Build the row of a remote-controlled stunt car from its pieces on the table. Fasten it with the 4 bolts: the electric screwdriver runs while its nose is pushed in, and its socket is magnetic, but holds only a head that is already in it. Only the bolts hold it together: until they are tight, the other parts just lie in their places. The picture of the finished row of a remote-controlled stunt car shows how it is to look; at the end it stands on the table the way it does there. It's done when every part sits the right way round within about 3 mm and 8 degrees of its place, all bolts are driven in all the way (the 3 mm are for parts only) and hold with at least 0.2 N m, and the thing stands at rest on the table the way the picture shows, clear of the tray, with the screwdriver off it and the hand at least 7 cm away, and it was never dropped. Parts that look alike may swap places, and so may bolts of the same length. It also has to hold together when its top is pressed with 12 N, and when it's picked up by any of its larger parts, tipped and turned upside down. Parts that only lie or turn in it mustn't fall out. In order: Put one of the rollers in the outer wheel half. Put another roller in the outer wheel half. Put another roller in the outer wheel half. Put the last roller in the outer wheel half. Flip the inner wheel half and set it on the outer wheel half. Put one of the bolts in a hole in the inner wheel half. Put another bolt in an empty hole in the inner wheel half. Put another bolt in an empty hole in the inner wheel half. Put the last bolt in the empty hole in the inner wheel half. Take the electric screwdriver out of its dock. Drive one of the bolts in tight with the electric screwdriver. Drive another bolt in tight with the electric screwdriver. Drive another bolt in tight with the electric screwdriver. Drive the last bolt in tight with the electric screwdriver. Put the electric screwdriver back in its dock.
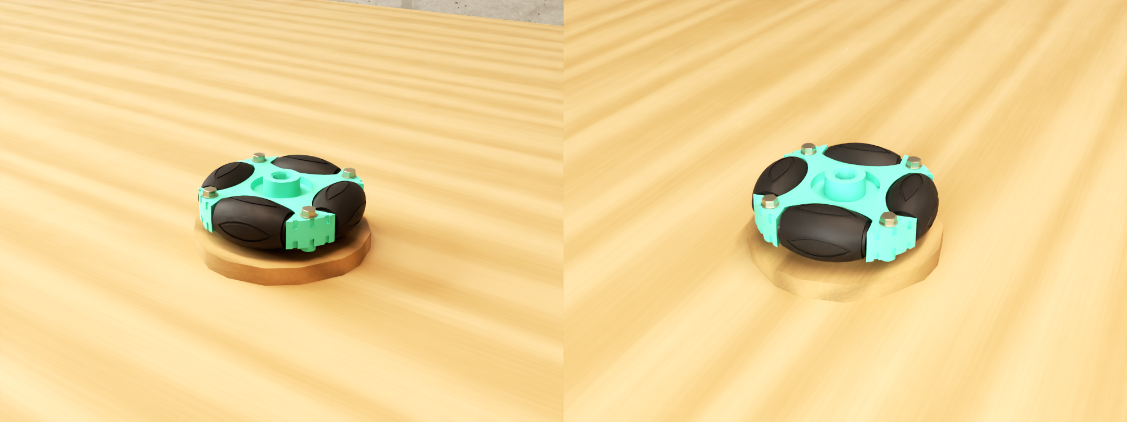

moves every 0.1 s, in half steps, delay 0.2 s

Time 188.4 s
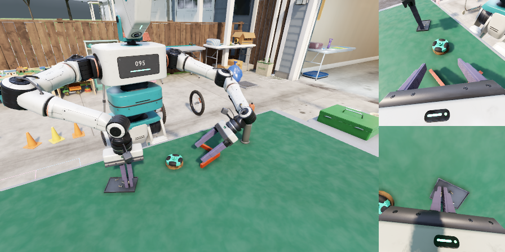C529 R442638390499600503406500466006e372546391 L511628430425565484480500598103e545563510

hold
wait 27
R500498500
R499484502502498501500
R500468503503496500500
R508460509506488495500
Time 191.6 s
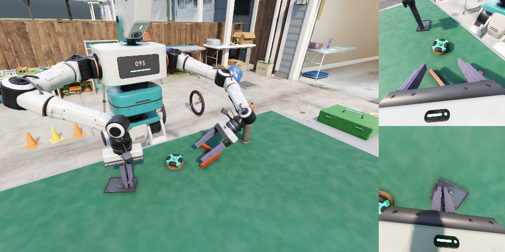C529 R442638390499600503406500466006e371546391 L511628430425565484480500598103e545563510

R518464516513476493500
R526470525521462486500
R534476531527452478500
R537482534528448471500
R539484535526446467500
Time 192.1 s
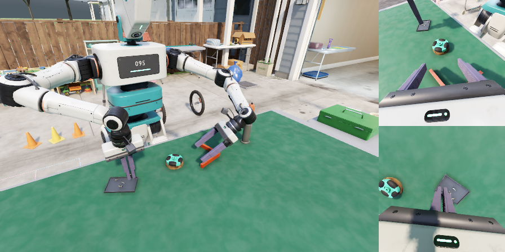C529 R446628394505599516417513446006e370546391 L511628430425565484480500598103e545563510

R540486533524448463500
R539486535522450459500
R539488535518454453500
R539490535516458449500
R540490533512460446500
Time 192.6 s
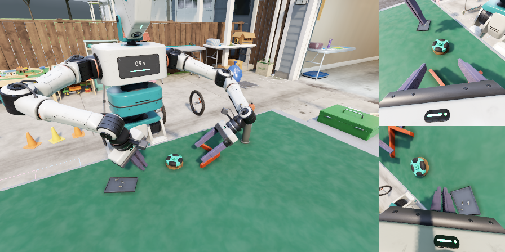C529 R455624403520588543457547423006e370552391 L511628430425565484480500598103e545563510

R543488533508464441500
R541488532505468438500
R540490531501474437500e487542513
R540490531496480436500
R541490529493484434500
